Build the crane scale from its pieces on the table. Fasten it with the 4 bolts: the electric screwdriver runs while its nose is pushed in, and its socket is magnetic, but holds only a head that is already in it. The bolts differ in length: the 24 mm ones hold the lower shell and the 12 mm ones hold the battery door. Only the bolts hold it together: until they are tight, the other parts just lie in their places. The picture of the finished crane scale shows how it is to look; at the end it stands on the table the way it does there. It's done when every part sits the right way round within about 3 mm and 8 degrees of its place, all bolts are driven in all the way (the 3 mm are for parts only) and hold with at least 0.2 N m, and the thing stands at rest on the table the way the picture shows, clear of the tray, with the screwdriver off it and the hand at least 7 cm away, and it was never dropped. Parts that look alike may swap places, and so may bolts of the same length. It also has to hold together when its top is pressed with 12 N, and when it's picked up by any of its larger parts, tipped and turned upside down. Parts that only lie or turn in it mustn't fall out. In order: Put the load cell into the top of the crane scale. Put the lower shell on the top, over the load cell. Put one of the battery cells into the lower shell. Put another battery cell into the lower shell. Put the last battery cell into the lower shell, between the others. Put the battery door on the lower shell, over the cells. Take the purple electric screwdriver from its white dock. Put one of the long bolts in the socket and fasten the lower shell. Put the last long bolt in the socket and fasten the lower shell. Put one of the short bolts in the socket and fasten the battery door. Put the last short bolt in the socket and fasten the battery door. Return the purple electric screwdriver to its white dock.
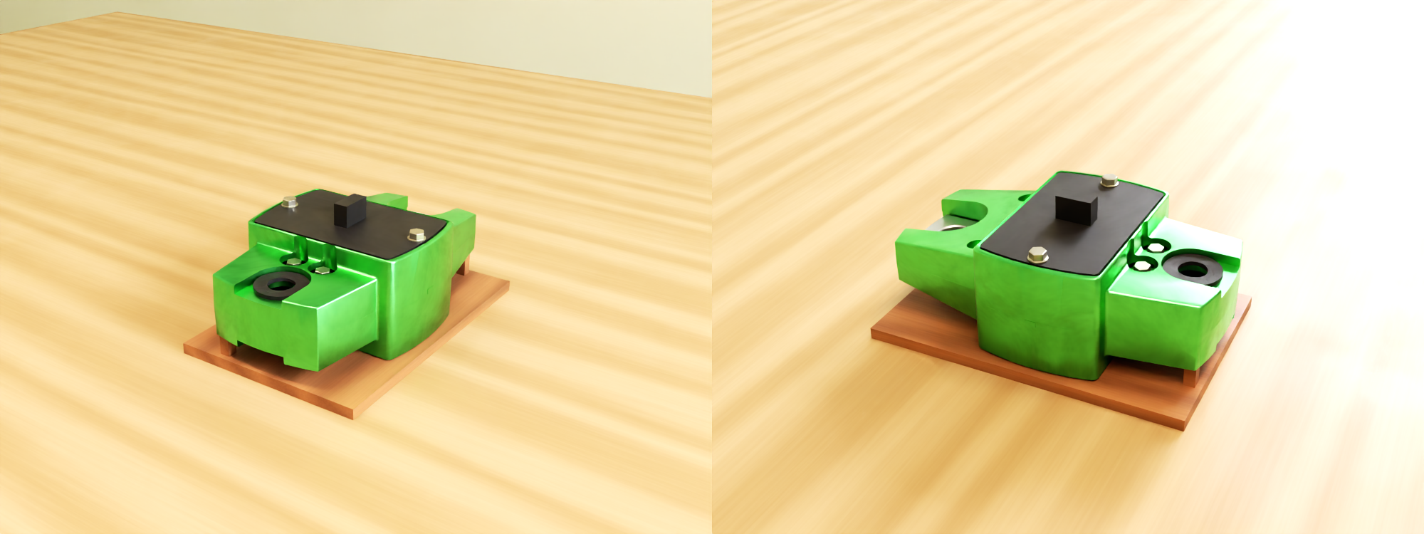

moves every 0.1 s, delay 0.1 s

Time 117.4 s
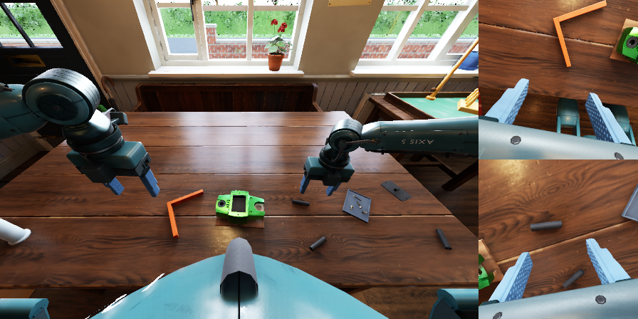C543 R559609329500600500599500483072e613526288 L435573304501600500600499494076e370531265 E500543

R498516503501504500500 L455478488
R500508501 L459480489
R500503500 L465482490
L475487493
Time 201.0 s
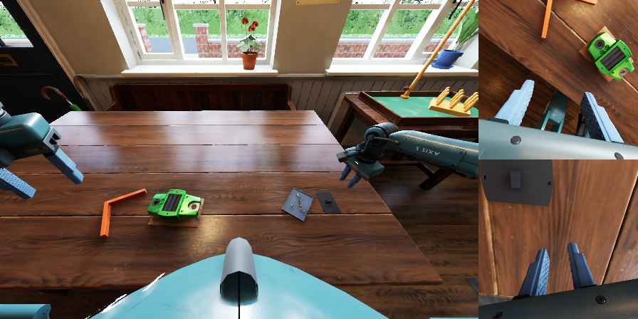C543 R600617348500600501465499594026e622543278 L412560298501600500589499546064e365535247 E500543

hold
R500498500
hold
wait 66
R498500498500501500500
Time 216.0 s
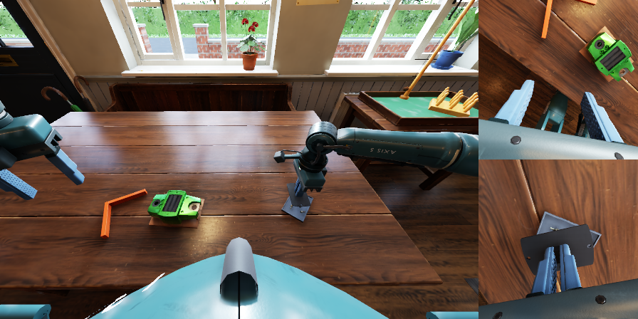C543 R541608328500600500501500600007e605540297 L412561298501600500589499546064e365535247 E500543

R446497494
R446497495500502501500e458499525
R446497496 Le500504502
R451498496501502500500e458499519
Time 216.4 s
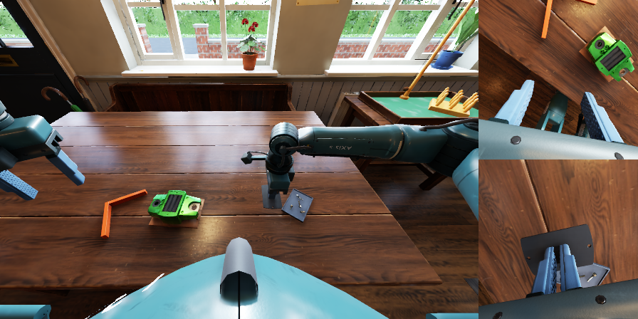C543 R522608326500600499503501600007e593542305 L412562298501600500589499546064e365535246 E500543

R459499496
R470497498500501501500
R481500498500501501500
R492500499
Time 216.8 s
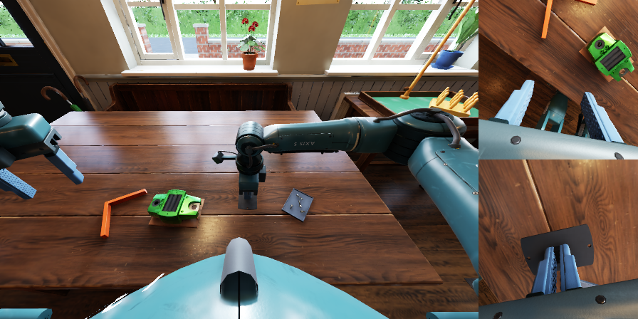C543 R503606324500600500505500600007e576541312 L412560298501600500589499546064e365535247 E500543

hold
hold
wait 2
B500501500
R500500500 B500505500
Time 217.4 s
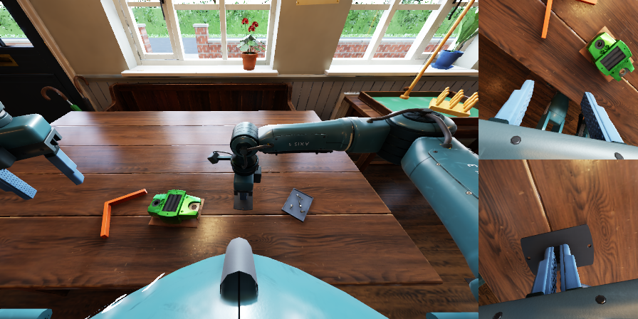C543 R502606324500600500506500600007e576541312 L412561298501600500589499546064e365535247 E500543

B500510500
B500515500
B500520500
B500525499
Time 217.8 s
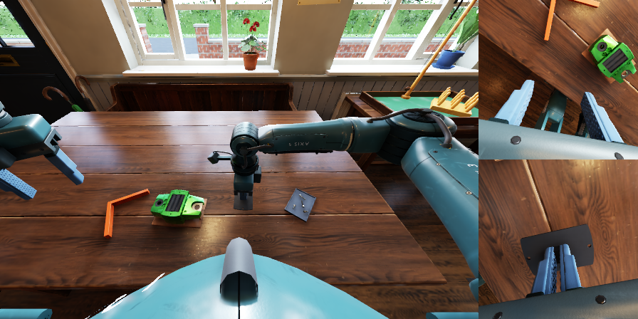C543 R502606324500600500506500600007e576541312 L412561298501600500589499546064e365535247 E500543

B500529499
B500532499
B499534500
B499536500
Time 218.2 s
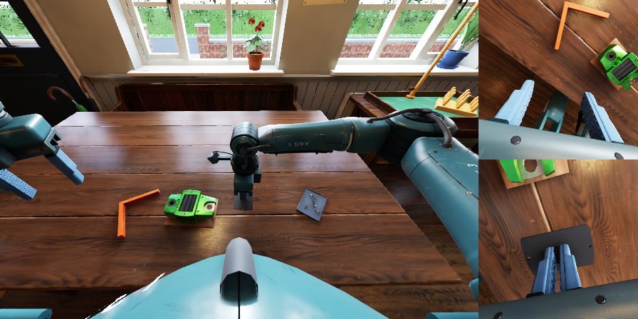C543 R502606324500600500506500600007e574541312 L412561298501600500589499546064e363535247 E500543

B500538499
B500539499
B500539499
B500537500
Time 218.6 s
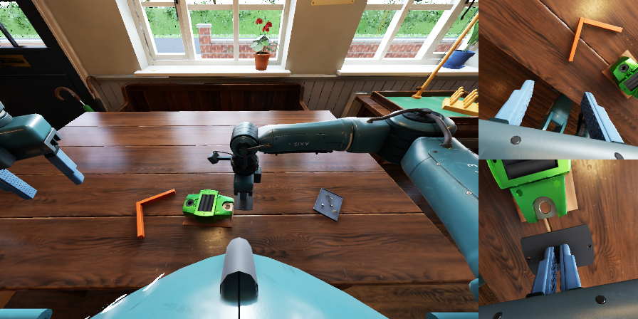C543 R502606324500600500506500600007e574541311 L412561298501600500589499546064e363535247 E500543

B500535500
B500533499
B499531499
B499527500
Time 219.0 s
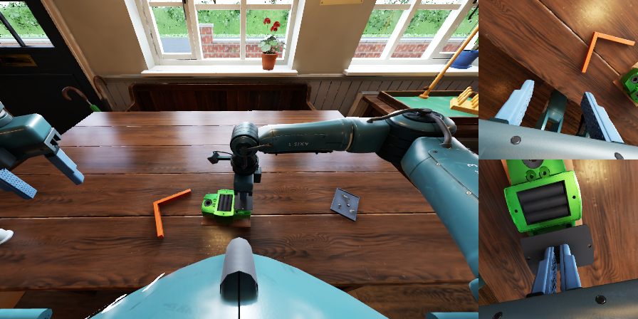C543 R502606324500600500506500600007e574541312 L412561298501600500589499546064e364535247 E500543

B500523500
B500518500
B500513499
B500508500
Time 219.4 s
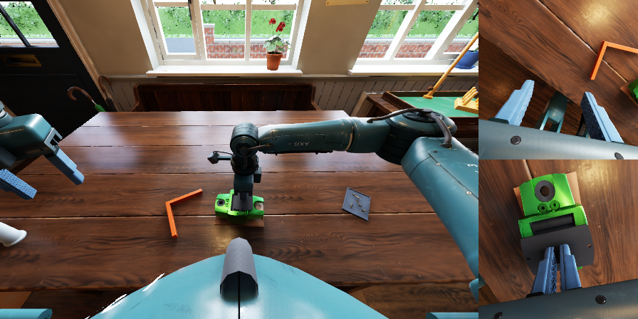C543 R502606324500600500506500600007e576541312 L412561298501600500589499546064e365535247 E500543

hold
hold
hold
R500500500
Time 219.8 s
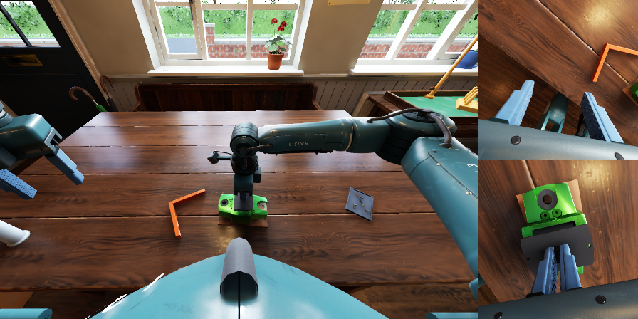C543 R502606324500600500506500600007e576541312 L412561298501600500589499546064e365535247 E500543

hold
hold
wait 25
R499503500500500497500
R498506499500500493500
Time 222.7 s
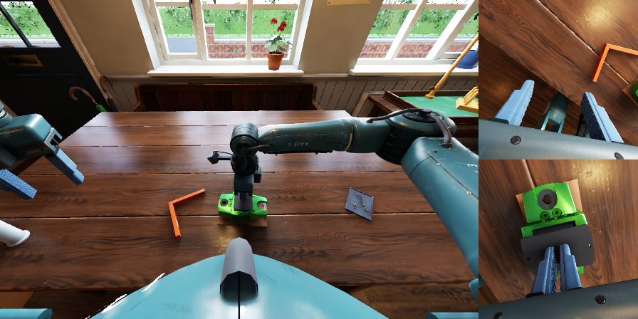C543 R502606324501600500506500600007e575541312 L412561298501600500589499546064e365535247 E500543

R498508499499500491500
R499507500499500491500
R501505500499500488500
R503503500499500485500
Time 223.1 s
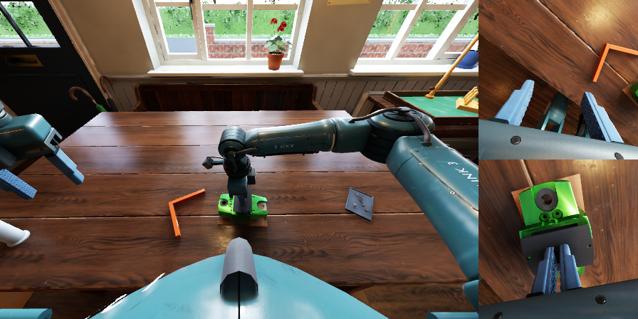C543 R502609324516599499506500600007e566541313 L412561298501600500589499546064e365535247 E500543

R503502500500500485500
R502502500500500488500
R501502500500500493500
R500503500
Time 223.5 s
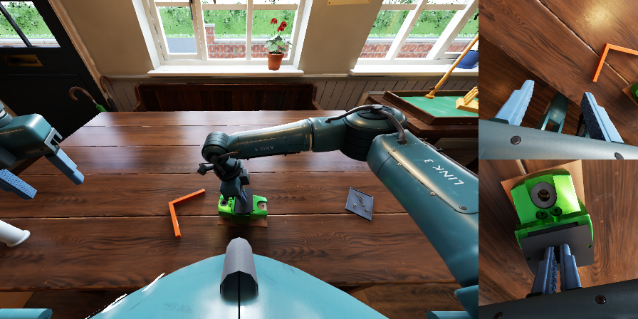C543 R502610324531595498506500600007e558540314 L412561298501600500589499546064e365535247 E500543

R498502500
R496501501
R495501501
R494501500
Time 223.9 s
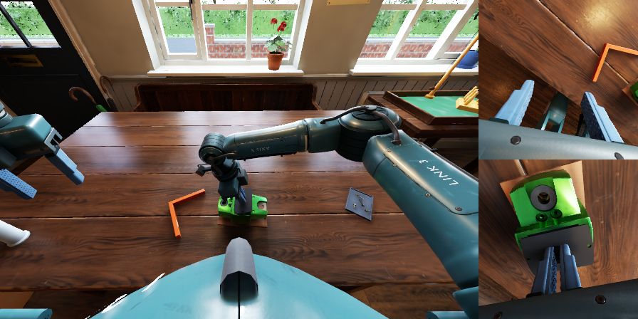C543 R501610324532595498506500600007e556540314 L412561298501600500589499546064e365535247 E500543

R495501500500500502500
R496502500500500505500
R498503500500500508500
R499503500501500512500
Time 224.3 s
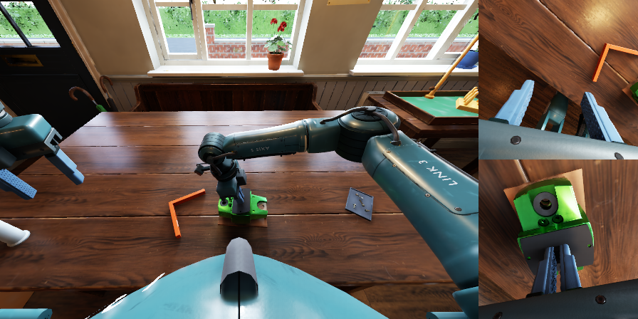C543 R500611324528596498506500600007e556541314 L412561298501600500589499546064e365535247 E500543

R499504500501500514500
R499504501501500514500
R499504501500500512500
R499504501500500510500
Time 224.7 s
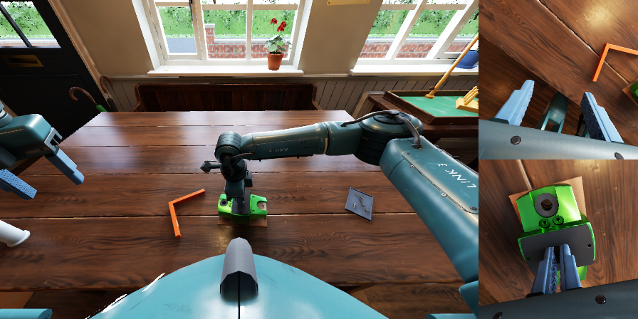C543 R500612324511599500506500600007e566542314 L412560298501600500589499546064e365535247 E500543

R499504501500500508500
R499504500501500506500
hold
R500503500500500501500
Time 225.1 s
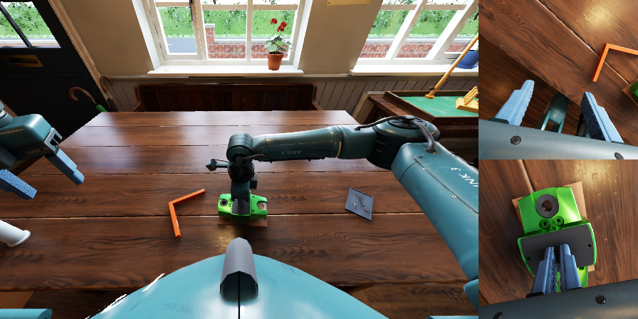C543 R500613324500600500506500600007e573544312 L412561298501600500589499546064e365535247 E500543

hold
hold
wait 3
R500503500500500500515
hold
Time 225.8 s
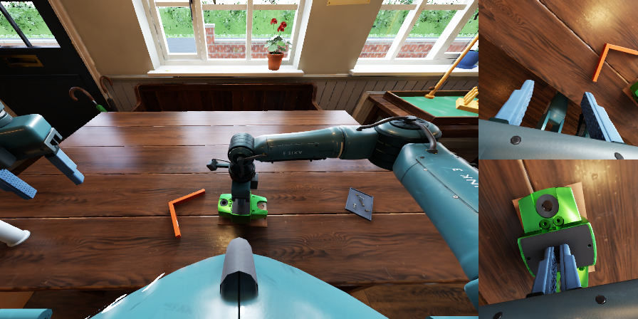C543 R500613324500600500506500600010e574545312 L412561298501600500589499546064e365535247 E500543

hold
R500501500
R500499500
R499493500
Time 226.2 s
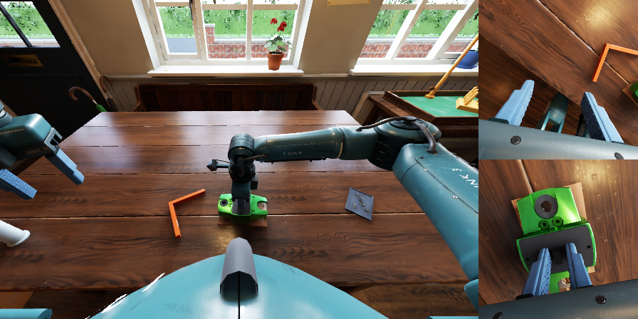C543 R500613324500600500506500600022e574545312 L412561298501600500589499546064e365535247 E500543

R499485500
R500474500
R501470500
R500473500
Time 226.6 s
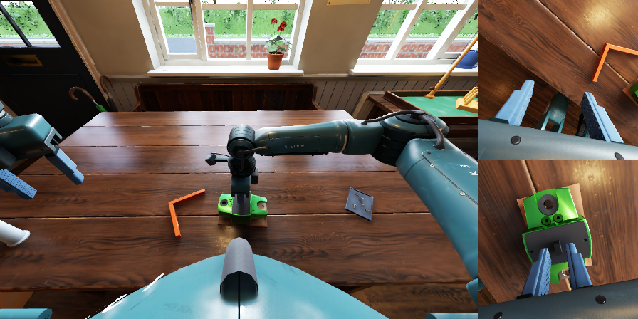C543 R500605324500600500506500600022e574542312 L412561298501600500589499546064e365535247 E500543

R500483499
R500492500
hold
R500500500
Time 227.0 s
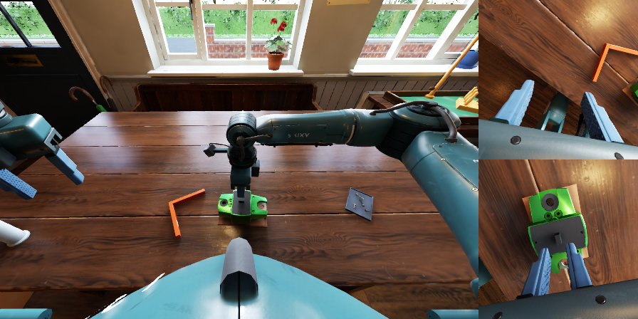C543 R500599324500600500506500600022e574538312 L412561298501600500589499546064e365535247 E500543

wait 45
R503499499 L497500500
R508497498 L491500499500501500500
R519492495 L481501499500503500503
R531486492 L469501499500505500500
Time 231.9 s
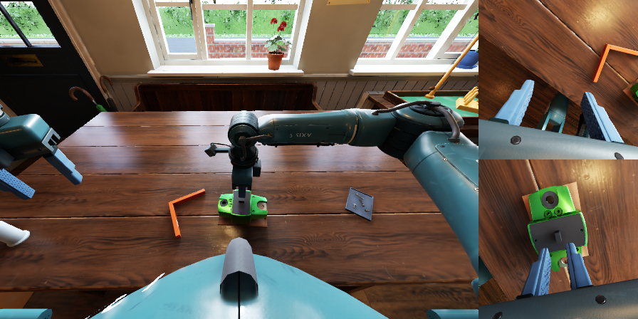C543 R502599323500600500506500600022e576537312 L410561298501600500589499545064e365535246 E500543

R541481489 L458501500500507500494
R548478487 L449502500500508500500
R550477485 L445502500500509501496
R550477484e546487470 L443501500500509501500
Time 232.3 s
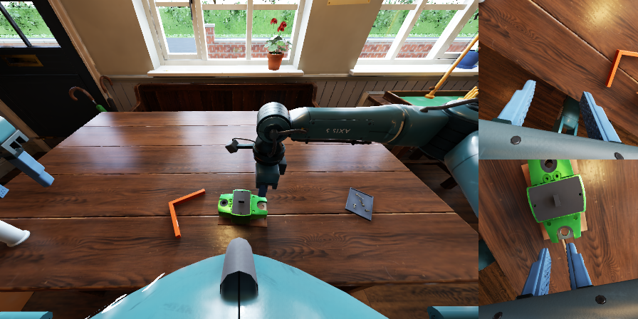C543 R520590319499600501506499600022e597533303 L391561298502600500594498535058e364536233 E500543

R550478484 L443501501500509501500e501501487
R551478485 L443500501500509501500
R552478485 L443501501500509501496
R552476486e537494455 L444501501500509501500
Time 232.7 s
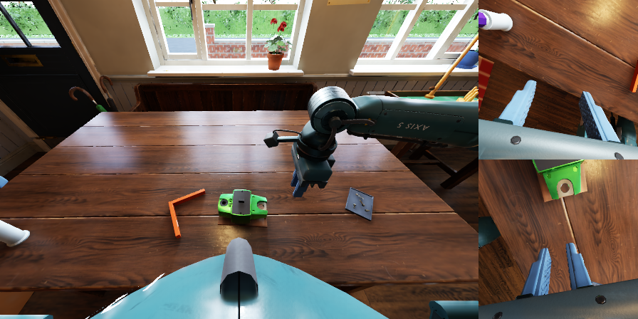C543 R541581312499600501506499600022e615530287 L368561298502600500597498523055e365535229 E500543

R551476486 L444503500500509501500e500500505
R551477487e528499452 L443502501500509501500
R551478487 L446501501500508500497e499505516
R552476487 L450499502501507501500
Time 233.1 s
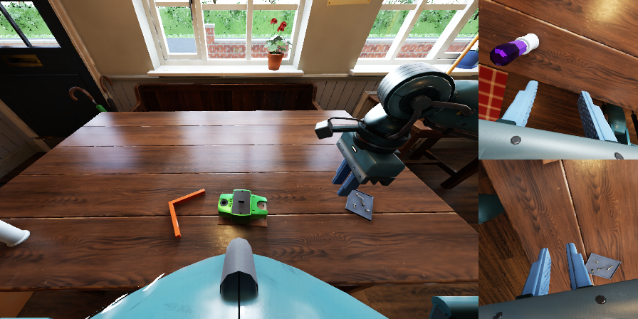C543 R559573307499600501506499600022e625530272 L347562298502600500599498512054e364535231 E500543

R551479486 L460501501500506501500
R546480487 L474500502500505501500
R536484489 L487501502
R525488492
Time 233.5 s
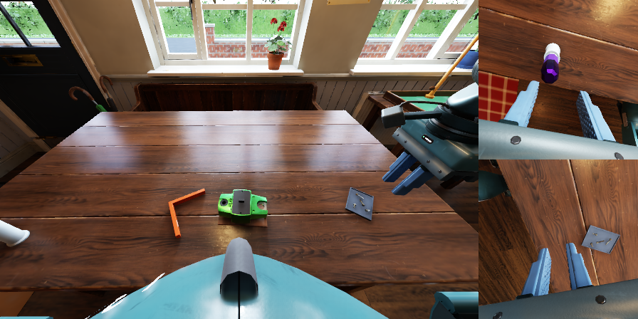C543 R579563302499600501506499600022e632533253 L331562298502600501600498503051e364536238 E500543

R514493496 L498500501
hold
hold
R500500500
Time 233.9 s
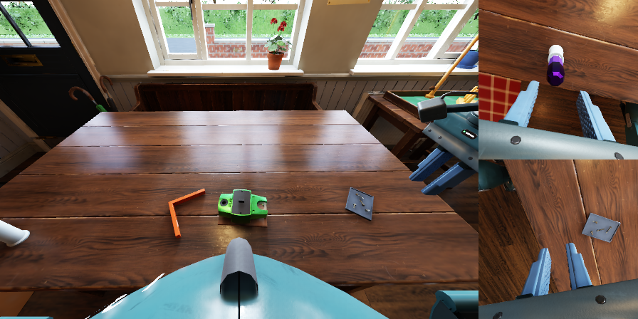C543 R586560299499600500506500600022e633534247 L329562298501600501600499502051e364536239 E500543

hold
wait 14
L500502500500499500500
L499504501500495500500
L497510502500491500500
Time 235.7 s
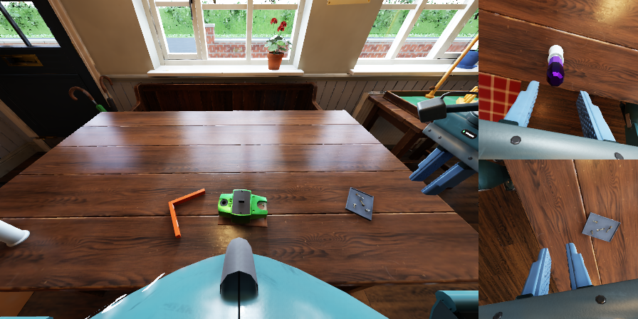C543 R586560299500600500506500600022e633534247 L329563298501600501600499503051e364536238 E500543

L495517503500488500500
L495526503500489500500
L498534502
L500538500
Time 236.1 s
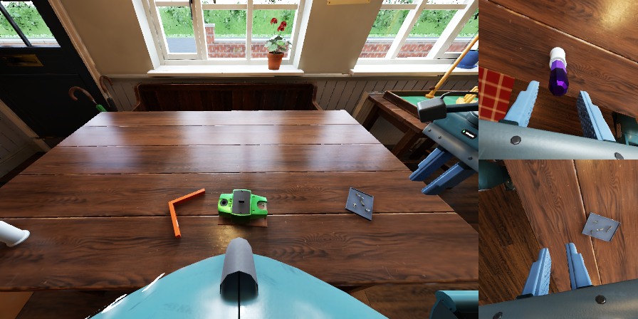C543 R586560299500600500506500600022e633534247 L328569299501600501599499517051e364536238 E500543

L501534499
L500527500
L500521501
L500517501
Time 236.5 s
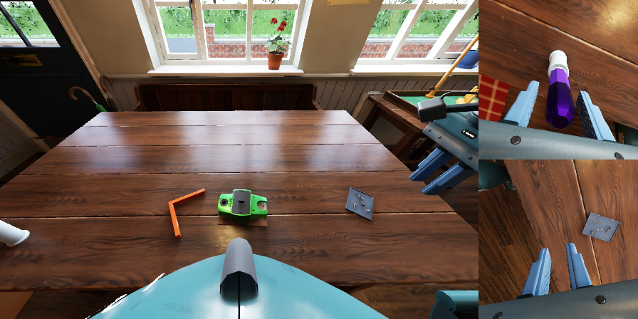C543 R586560299500600500506500600022e633534247 L328583300501600501598499519051e364536235 E500543

L500513501
L500509500
hold
L500501500
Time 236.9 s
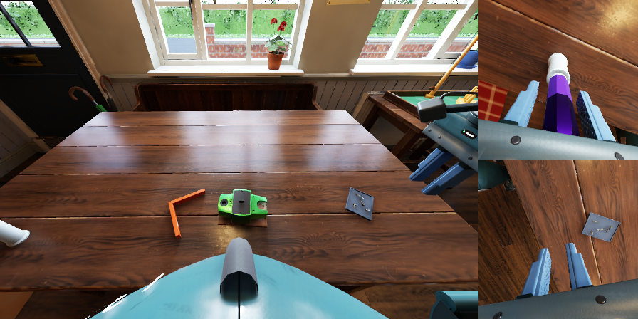C543 R586560299500600500506500600022e633534247 L328589300501600501598499519051e364536235 E500543

L500500500
L500500500500500500460
L500500500500500500460
L500500500500500500460
L500500500500500500460
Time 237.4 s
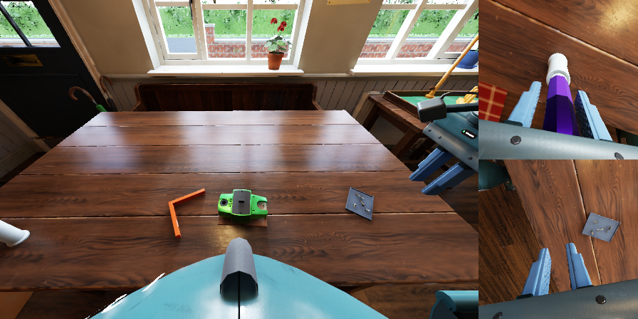C543 R586560299500600500506500600022e633534247 L328589300501600501598499519041e364536234 E500543

hold
hold
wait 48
R500501501500500500503 L500499500
R502504504500503500500 L500495500
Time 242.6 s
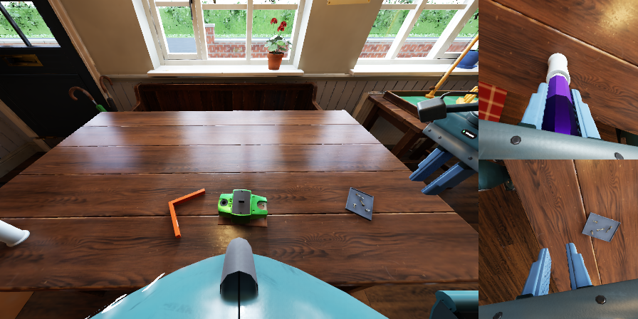C543 R586560299500600500506500600022e633534247 L328589300501600501598499519028e364536234 E500543

R505508508500508500510 L500487500
R511517515500516500500 L500474499
R516526522500523500514 L500462498
R520534528500529500500 L501455499
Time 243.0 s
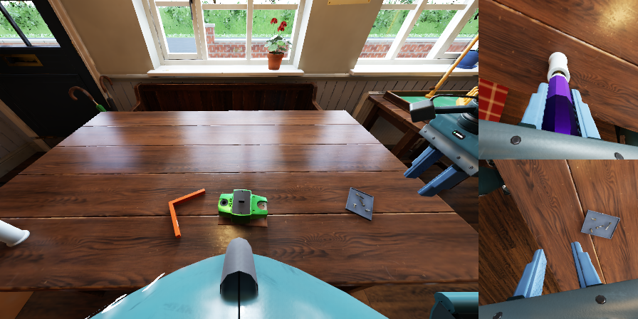C543 R589564303500600500518500598035e633534248 L328584300501600501598499519028e364536235 E500543

R523538531500532500516 L501454500
R523538531500532500500 L500456501
R521534529501530500500e498500511 L500459501
R514524521501522499500 L500471500
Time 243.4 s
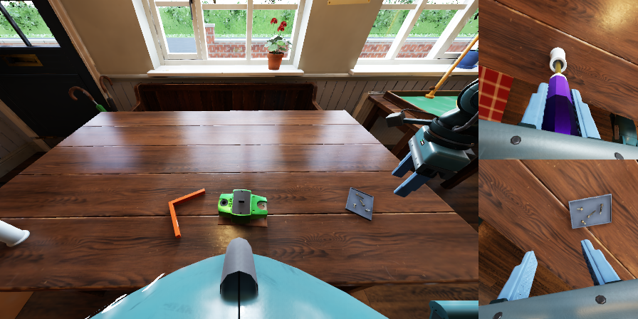C543 R597578315499600499557501582060e633536250 L328566299501600501598499518028e364536239 E500543

R506511509 L500487500
R501502502
hold
hold
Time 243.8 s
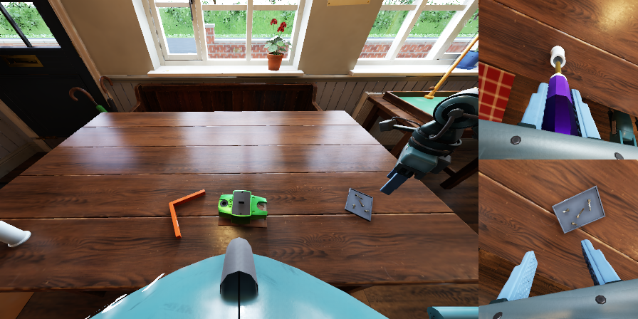C543 R601586320500600500572500569060e632537252 L328560299501600501598499518028e365536242 E500543

hold
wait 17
Le500496498
hold
hold
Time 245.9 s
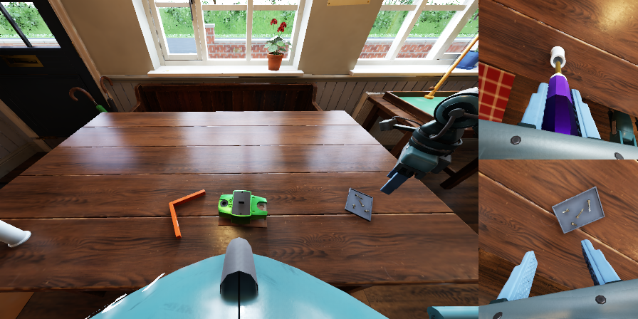C543 R601586320500600500572500570060e632537252 L328560299501600501598499518028e364536242 E500543

hold
hold
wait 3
R500500500500501500513
R504507506500507501500 L508495502
